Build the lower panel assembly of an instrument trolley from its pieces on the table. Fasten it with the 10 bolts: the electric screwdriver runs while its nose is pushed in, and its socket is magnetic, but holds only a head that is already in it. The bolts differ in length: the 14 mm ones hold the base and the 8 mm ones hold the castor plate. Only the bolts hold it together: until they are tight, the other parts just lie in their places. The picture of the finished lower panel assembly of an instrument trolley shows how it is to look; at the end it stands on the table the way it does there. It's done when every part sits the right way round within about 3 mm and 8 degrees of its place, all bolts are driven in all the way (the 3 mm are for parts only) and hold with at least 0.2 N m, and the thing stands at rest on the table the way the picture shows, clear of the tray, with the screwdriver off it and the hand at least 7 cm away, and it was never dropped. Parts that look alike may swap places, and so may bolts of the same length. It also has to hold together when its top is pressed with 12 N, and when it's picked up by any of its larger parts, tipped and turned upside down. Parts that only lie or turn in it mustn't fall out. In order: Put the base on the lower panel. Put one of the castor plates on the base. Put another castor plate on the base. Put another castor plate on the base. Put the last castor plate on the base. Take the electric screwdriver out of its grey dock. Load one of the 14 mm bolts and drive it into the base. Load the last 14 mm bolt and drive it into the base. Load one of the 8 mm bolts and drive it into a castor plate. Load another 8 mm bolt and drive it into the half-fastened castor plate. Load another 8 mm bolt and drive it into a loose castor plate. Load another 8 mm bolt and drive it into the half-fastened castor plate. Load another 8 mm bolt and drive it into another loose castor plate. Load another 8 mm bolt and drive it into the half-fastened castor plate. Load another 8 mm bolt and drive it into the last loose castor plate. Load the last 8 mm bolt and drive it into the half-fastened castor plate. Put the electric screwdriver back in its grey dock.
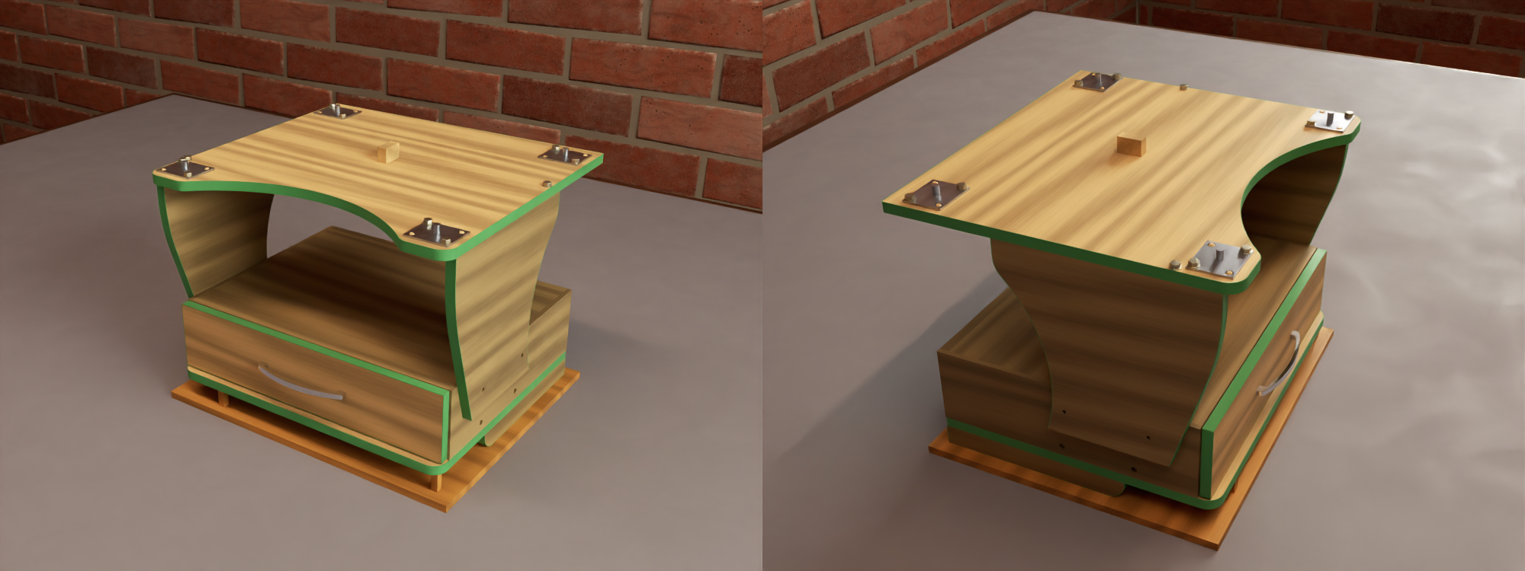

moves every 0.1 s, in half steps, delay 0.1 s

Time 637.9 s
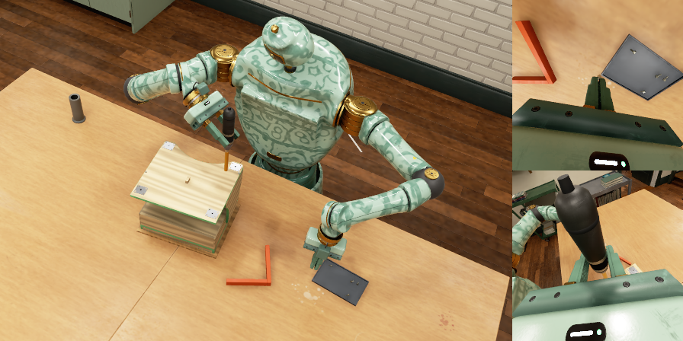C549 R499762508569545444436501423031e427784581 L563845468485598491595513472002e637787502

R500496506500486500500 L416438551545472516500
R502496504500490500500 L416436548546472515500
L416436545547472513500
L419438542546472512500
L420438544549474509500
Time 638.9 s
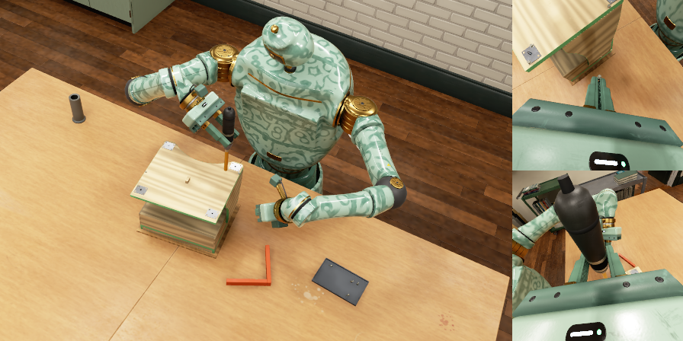C549 R499762509575545452445501416031e428784580 L519812493457572554589523540002e607787492

L431440543548486498500
L441448541538488497500
L452464538527492497500
L466482534
L475494531504498501500
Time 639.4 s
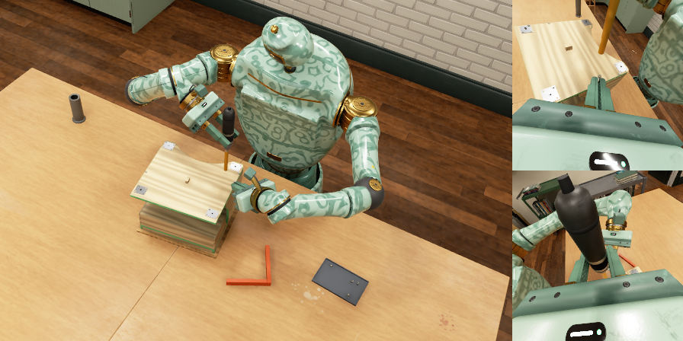C549 R499762509575545452445501416031e428784580 L502798503451550572583502555002e593788491

L479498532
L484500526
L491500516
L496498507
hold
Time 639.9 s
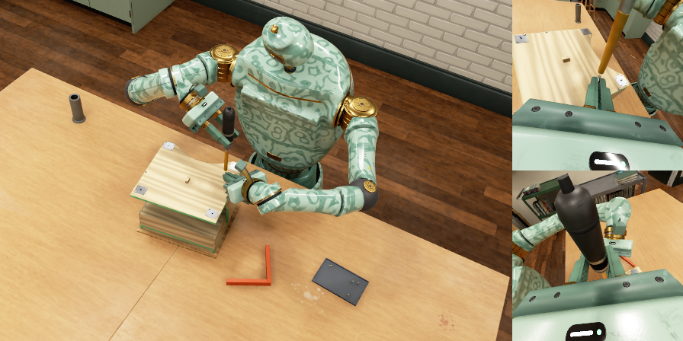C549 R499762509575545452445501416031e428784580 L497797510451548573583501556002e590790491

hold
L501498501
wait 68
R499498501499502499500
R500502500499508499500
R500504500500520500500
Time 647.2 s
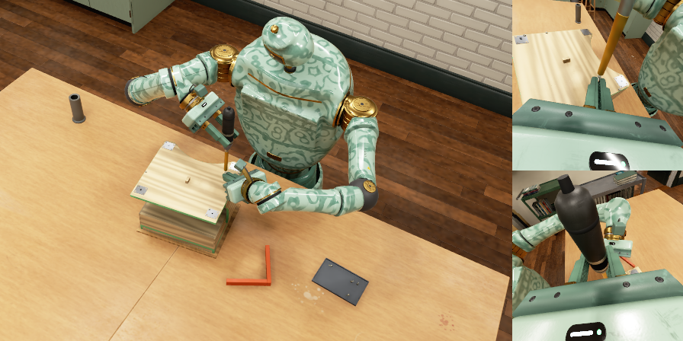C549 R499762508575545451444501417031e427784580 L497797510451548572583501556002e590790491

R499506499500534500500
R499506499500536500500
R499506499500528500500
R499504499499520501500
R499502501500514500500
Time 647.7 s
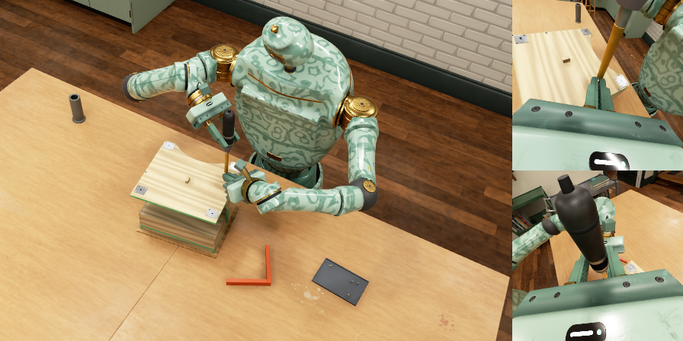C549 R499764507560545433425502434031e425783583 L497798510451548572583501556002e590790491

R502496504500494500500 L501496501
R503496503
hold
hold
hold
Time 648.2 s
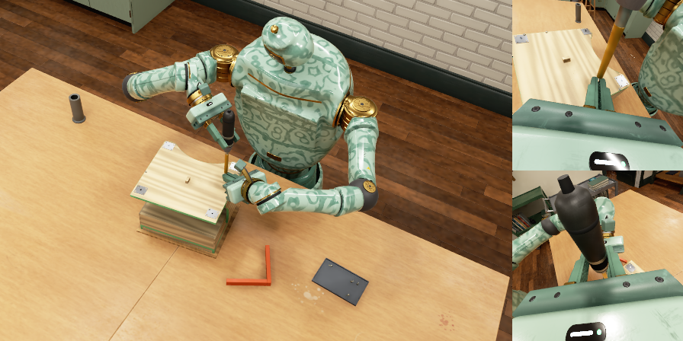C549 R499764507561545434426501433031e425783583 L497798510451548572583501556002e590790491

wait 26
R500498503
R500500503500498500500
hold
R500498503500496500500
R502498504500496500500
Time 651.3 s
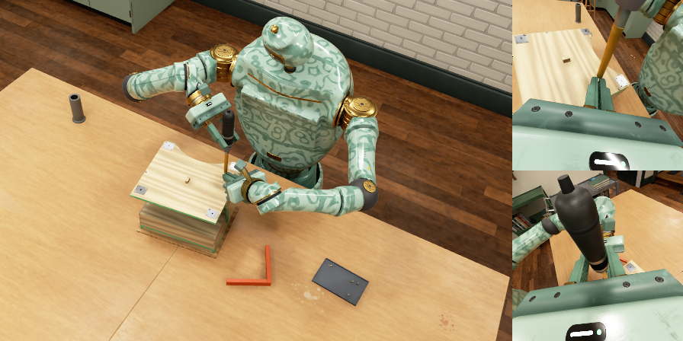C549 R498764508561545435427502432031e425783583 L497798510451548572583501556002e590790491

R502498504500496500500
R502498504500496500500
R501498501500500500500
R501500501500506500500
R501500501500510500500
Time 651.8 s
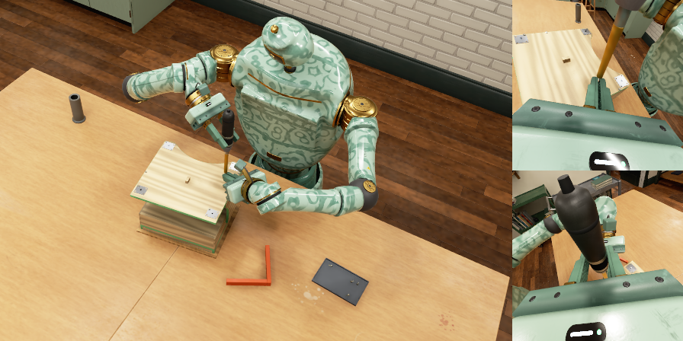C549 R498764508562545436428501431031e425784583 L497798510451548572583501556002e590790491

R500498500500512500500
R500498500500514500500
R500498500500514500500
R500496500499514499500
R499498501499512499500
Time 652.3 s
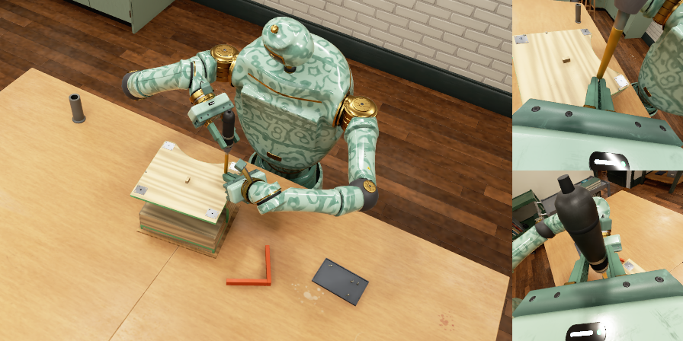C549 R498764507554545429420502440031e425782584 L497797510451548572583501556002e590790491

hold
hold
R501498501
R501498501500500500500
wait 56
L500500503500500500515
L500500503500500500508
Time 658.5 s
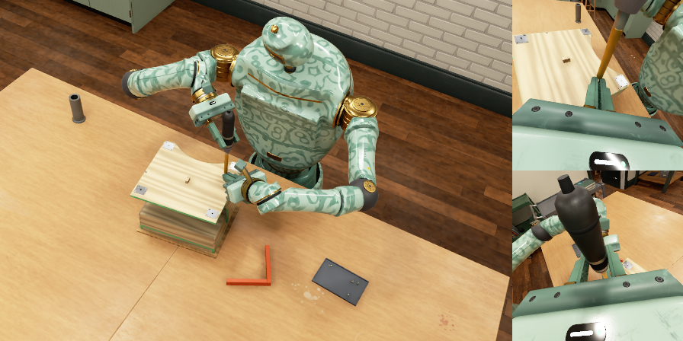C549 R498764507551545427418502443031e425781584 L497797510451548572583501556002e590790491

hold
L501498501
hold
hold
hold
L504496496
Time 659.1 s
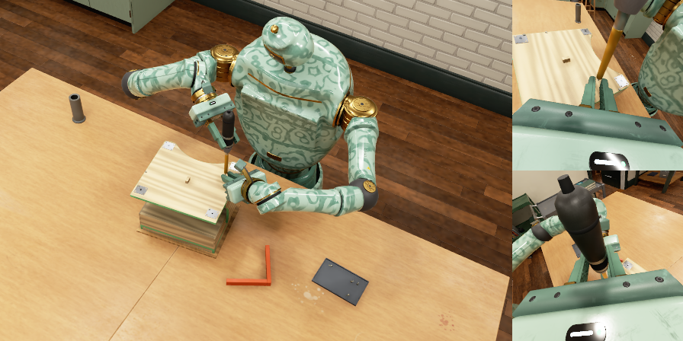C549 R498764507552545427418502443031e425781584 L497798510451548572583501556010e590790491

L508492491
L517482478
L527476467
L534484466502494489500
L540498471506486476500
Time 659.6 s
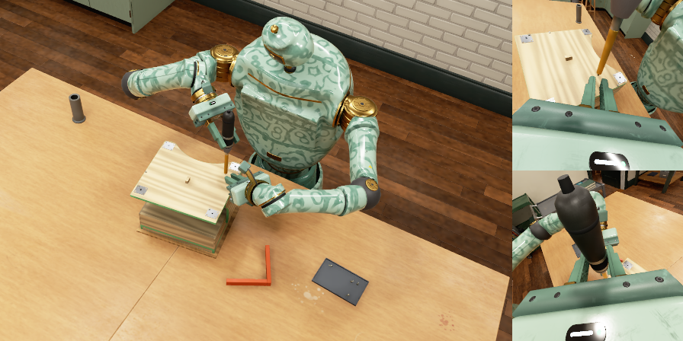C549 R498764507552544427418502443031e425781584 L500794505451548572583501556010e592788491

R494498500 L547516478512472457500
R484500499 L557534482517460440500
R457502494 L564544483518450430500
R427504488500502500500 L568546481519446428500
R409506485 L570548479518440430500
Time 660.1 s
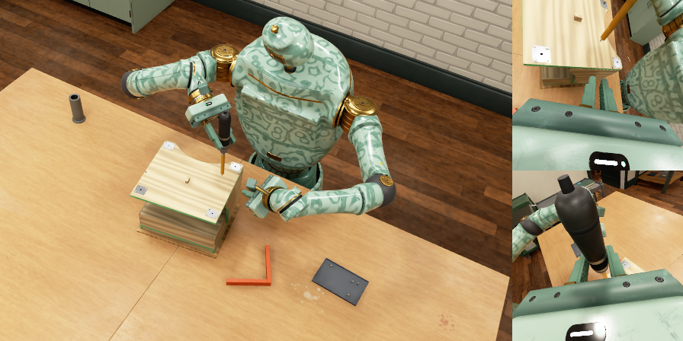C549 R494765506551545427418501443031e423783586 L513800499454561565556463574010e602784491

R397506483500502500500 L571550478516436428500
R394510480 L570550477515434433500
R391514480499504501500 L564550477512432436500
R393516481 L564550477510428439500
R394512486 L565548478508426440500
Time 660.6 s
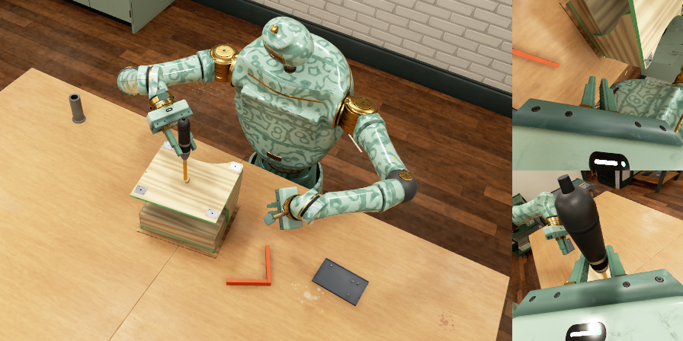C549 R467768501550545426417501445031e419787595 L530814492463578550476440576010e616781493

R399514484500502500500 L568548478507422444500
R407516483500504500500 L570548477504420447500e543492515
R433518488 L570548477502418453500
R459516495 L567546480501416455500
R483516501 L567542482498416458500
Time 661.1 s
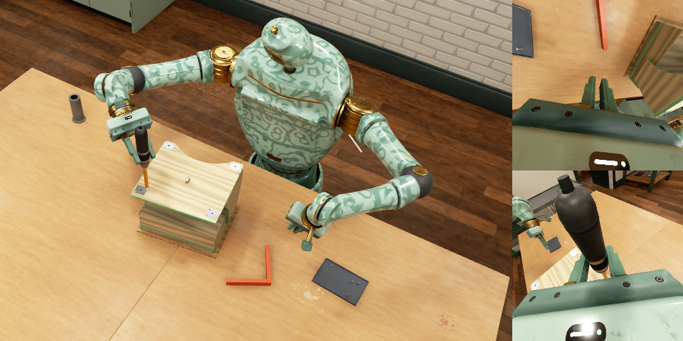C549 R442773497549545425416502446031e418789597 L547827485475591533411465529010e628780497

R496516502 L570542482495414461500
R503512503 L568544481493412466500
L568548481490412469503
L567548480489412474503
L563544481488416478496
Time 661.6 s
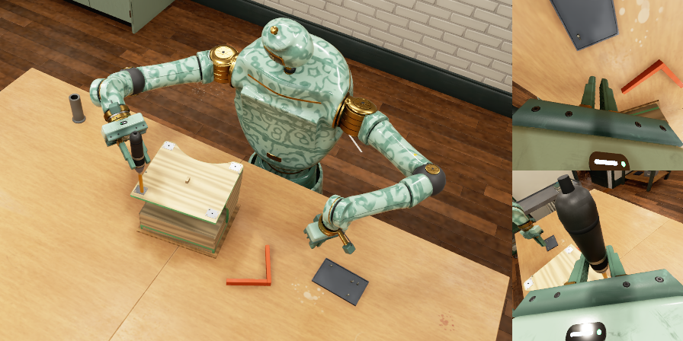C549 R440777497548545425416501446031e417791599 L566840480488598513412496454013e639783502

R501498501 L547542486488436484500e522508514
L531538493491458489500
L517534496497478494500
L507534498
L503526500
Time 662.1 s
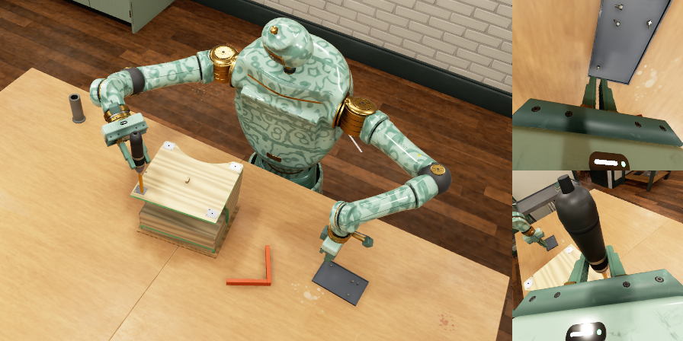C549 R440777497548545425416501446031e417791599 L577851476498600502445500416007e644786506

L501514501
L501504501
hold
hold
hold
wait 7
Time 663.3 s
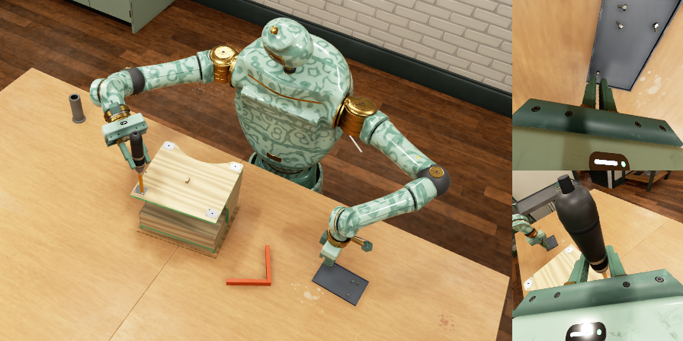C549 R440777497548545425416501446031e417791598 L577855476498600502446500416007e644788506

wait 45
R506498503
R507498504499500499500
hold
R503498503
R503500503
R503502503
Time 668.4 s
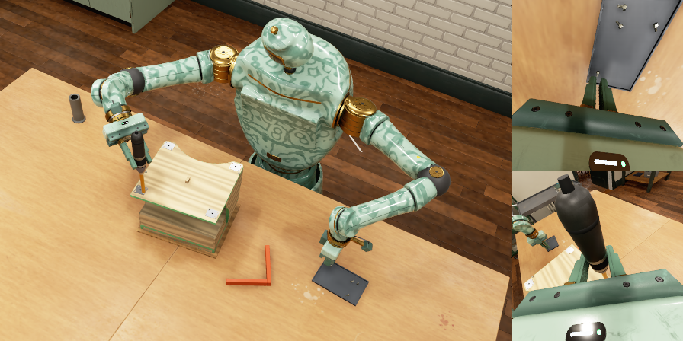C549 R441777497549544425416501446031e417791599 L577855476498600502446500416007e644788506

R501502501
hold
R501502501
hold
R501498501
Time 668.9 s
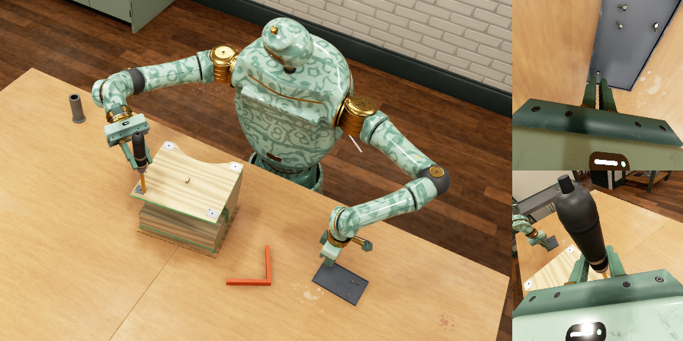C549 R441778497549544424416501446031e417792599 L577855476498600502446500416007e644788506

hold
hold
hold
hold
hold
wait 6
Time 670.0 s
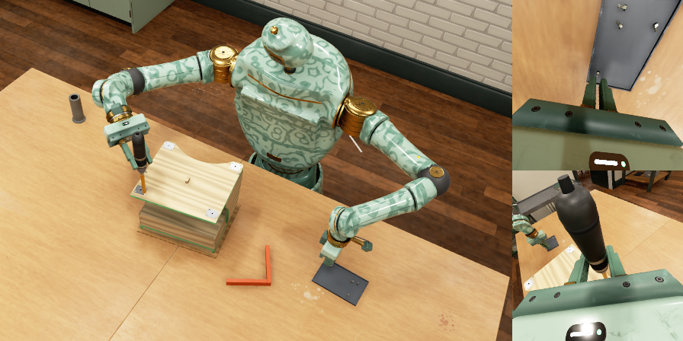C549 R441778497549544425416501446031e417792599 L577855476498600502446500416007e644788506

hold
hold
hold
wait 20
R499498501
hold
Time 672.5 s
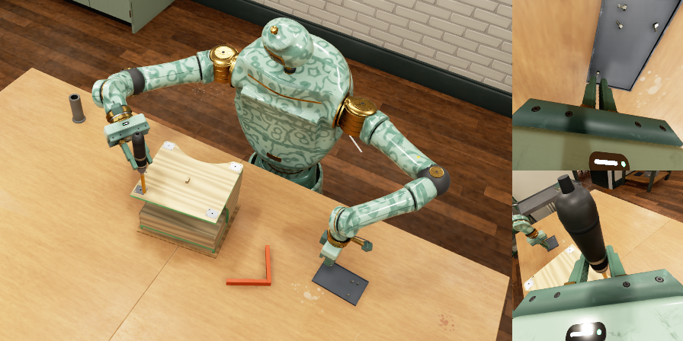C549 R441778497549544425416501446031e417792599 L577855476498600502446500416007e644788506

R497498503
R497500503
R496500502
R496500502
hold
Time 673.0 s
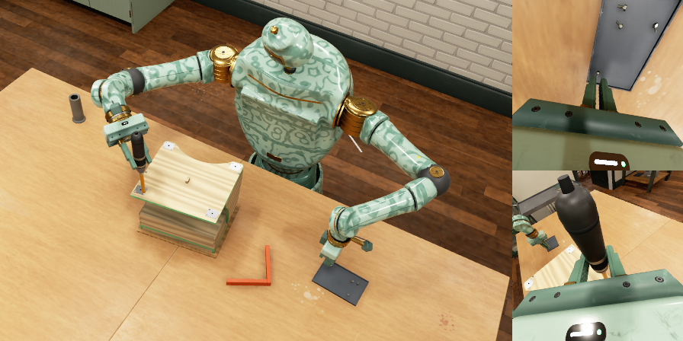C549 R440778497549544425416502446031e417792599 L577855476498600502446500416007e644788506

R499496501
hold
R500496503
R500500503
R501500501
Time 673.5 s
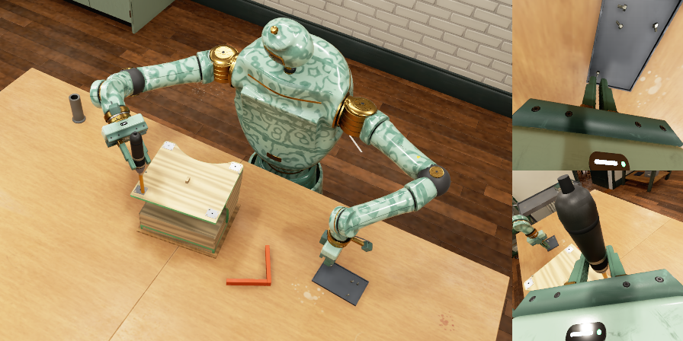C549 R440778497549544425416502446031e417792599 L577855476498600502446500416007e644788506

R501500501
R501500501
hold
hold
hold
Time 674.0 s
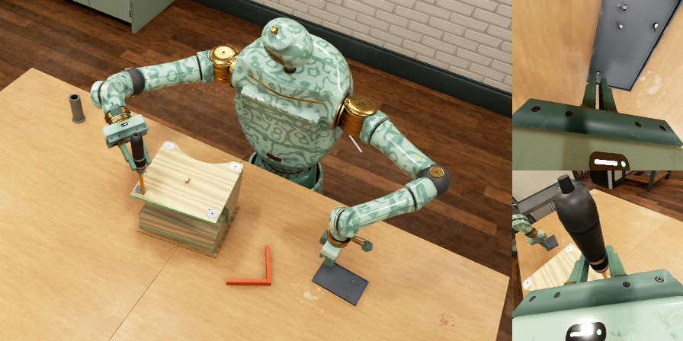C549 R440779497549544425416502446031e417792599 L577855476498600502446500416007e644788506

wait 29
R503498503
hold
R503500503
hold
hold
R503500503
R503498503
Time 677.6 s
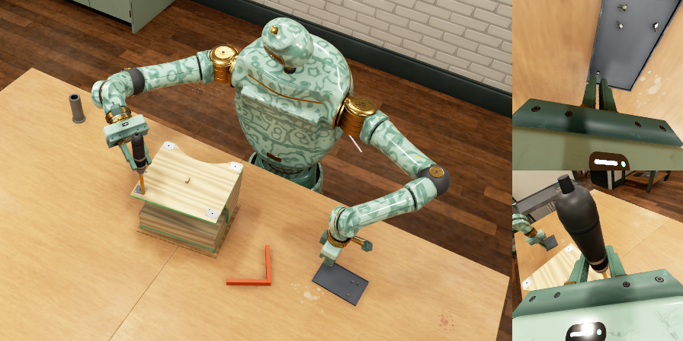C549 R440779497548544424416501446031e417793600 L577855476498600502446500416007e644788506

hold
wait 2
R500498500
hold
R499496501
R499496501500500500500
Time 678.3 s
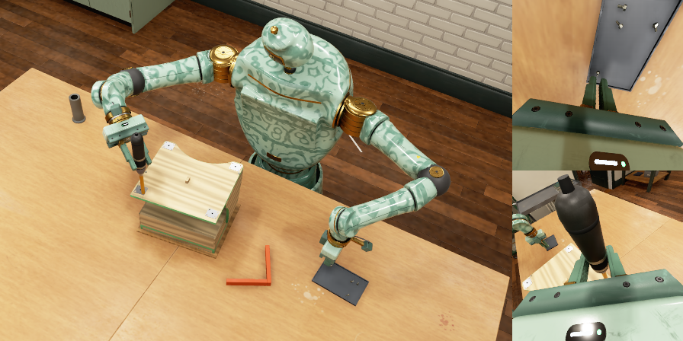C549 R440779497549544425416501446031e417792600 L577855476498600502446500416007e644788506

hold
hold
R501498501
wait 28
R500502503
R500504503
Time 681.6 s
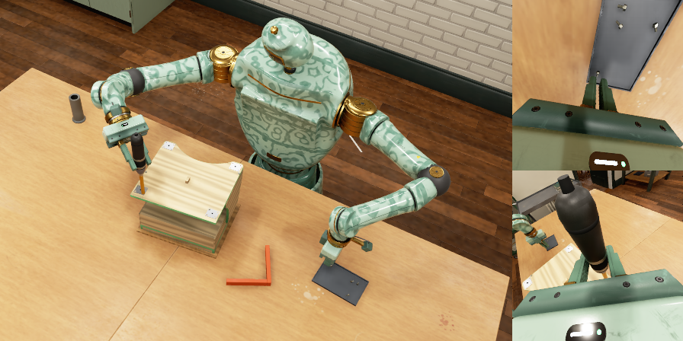C549 R440779497549544425416501446031e417792599 L577855476498600502446500416007e644788506

R501508501
R500508500
R500508500
R500508500
R500508500
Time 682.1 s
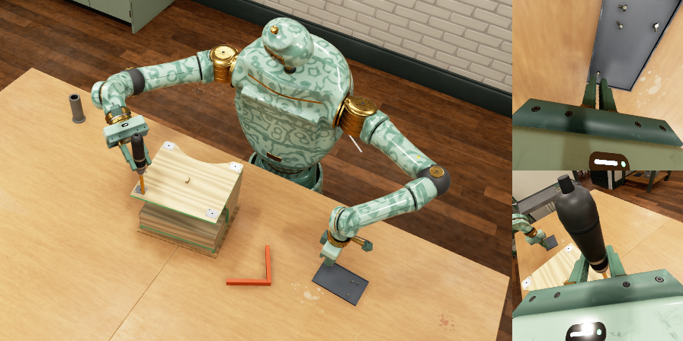C549 R440779497549544424416501446031e417793600 L577855476498600502446500416007e644788506

R500508500
R500508500
R500510500
hold
hold
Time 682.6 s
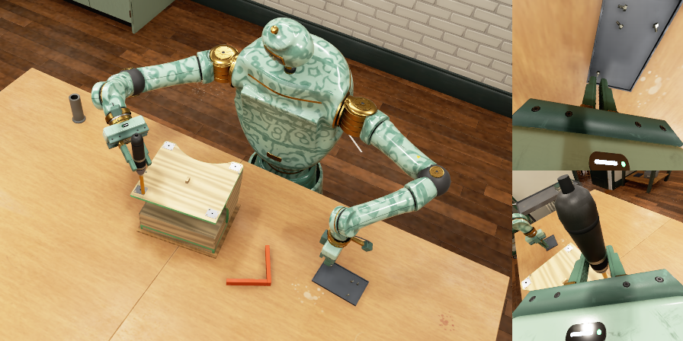C549 R440780497549544424416501446031e417793600 L577855476498600502446500416007e644788505

hold
R500510500
hold
R500510500
hold
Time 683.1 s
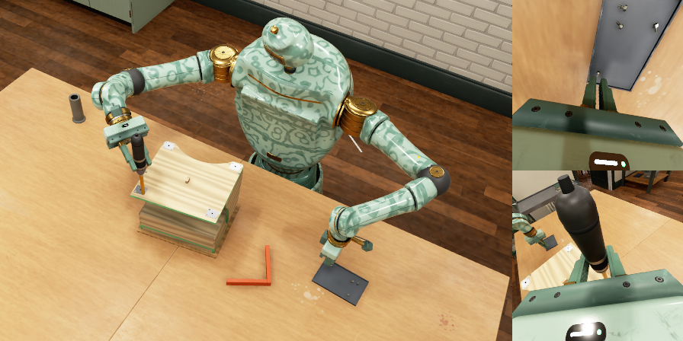C549 R440780497549543424416501446031e417794600 L577855476498600502446500416007e644788505

hold
R500510500
hold
hold
R500510497
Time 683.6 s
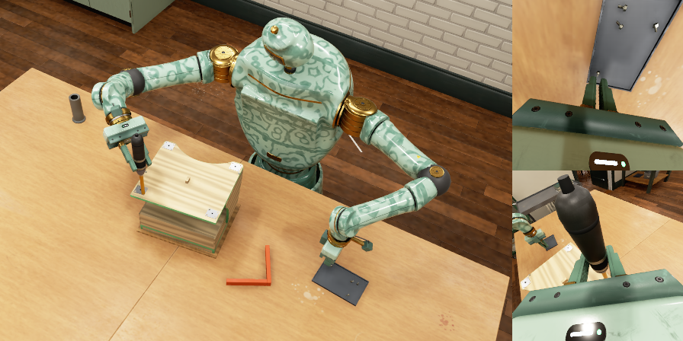C549 R440780497549543424416501446031e417794600 L577855476498600502446500416007e644788506

hold
R500510500
R500510500
hold
hold
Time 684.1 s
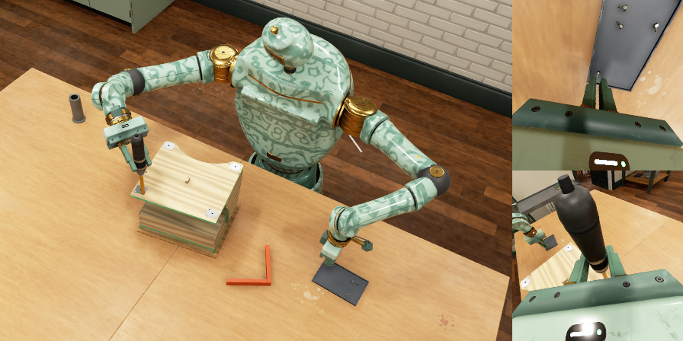C549 R440780497549543424416501446031e417794600 L577855476498600502446500416007e644788506

hold
R500512500
R500510500
hold
hold
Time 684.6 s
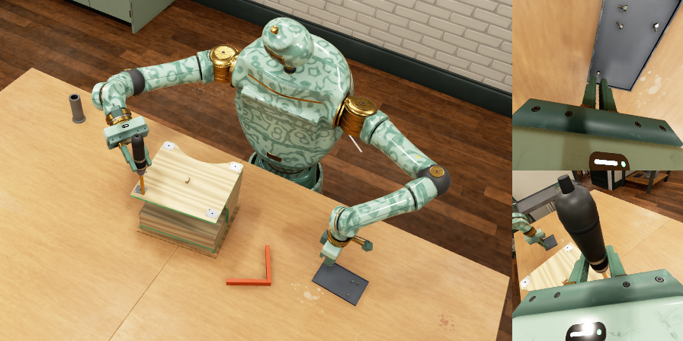C549 R440781497549543424416501446031e417794601 L577855476498600502446500416007e644788506

hold
R500510500
hold
R499510499
hold
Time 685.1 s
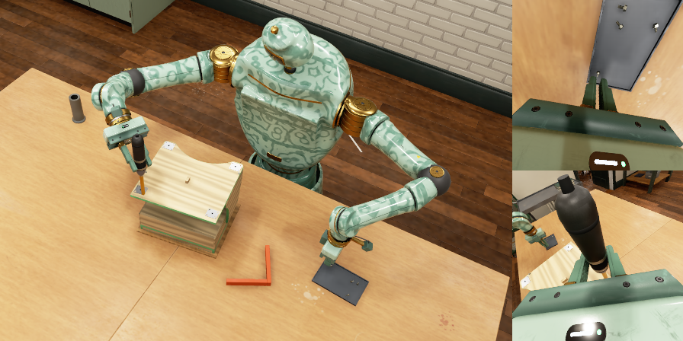C549 R440781497549544424416501446031e417794600 L577855476498600502446500416007e644788506

hold
R500512500
hold
hold
hold
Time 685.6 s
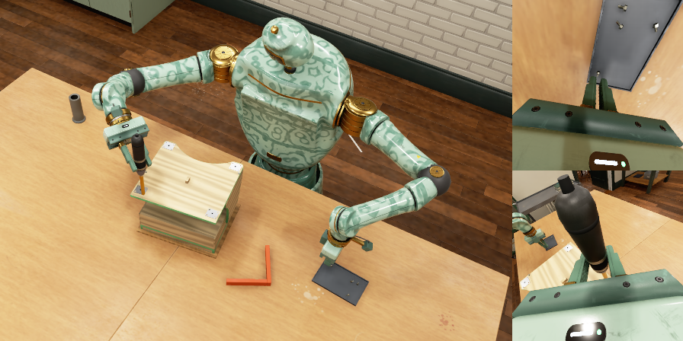C549 R440781498549543424416500446031e417794601 L577854476498600502446500416007e644788506

hold
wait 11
R500510497
R501504499
R501496499
R501484499
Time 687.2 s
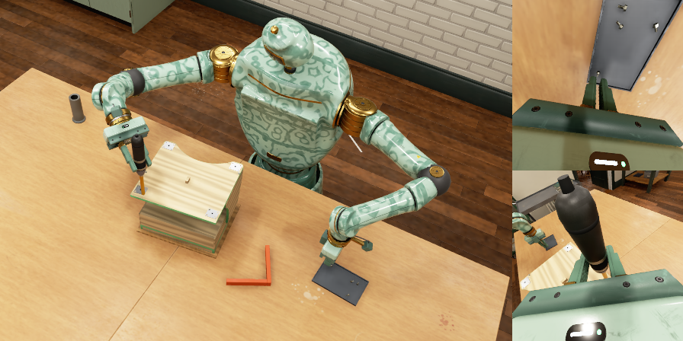C549 R440780497548544424416501446031e417794600 L577855476498600502446500416007e644788506

R510474501
R527466506500496500500
R553470513500492500500
R576476517500490500500
R593476519500488500500
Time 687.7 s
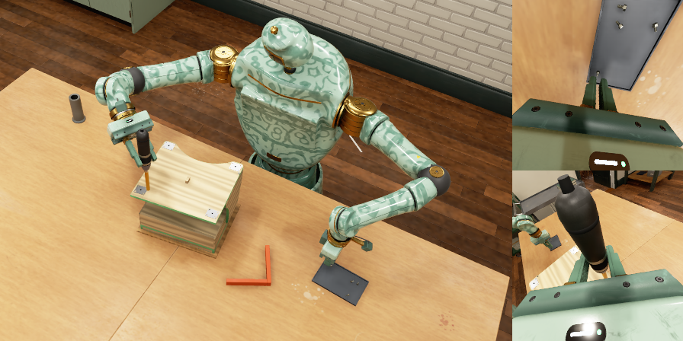C549 R446775498551545426417501444031e417790598 L577854476498600502446500416007e644788506

R602474522500486500500e505486486
R606474520500486500500
R603472520500486500500
R601470519500486500500
R600470520499486501500
